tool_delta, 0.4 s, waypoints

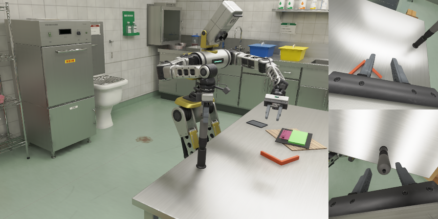R 192 438 1230, 0 100 0, -8 0 -100, 60. L 537 470 1344, -37 62 -70, -89 0 46, 40. Base. Camera 1443, 1 31 95, 100 -2 0

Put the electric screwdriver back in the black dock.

done
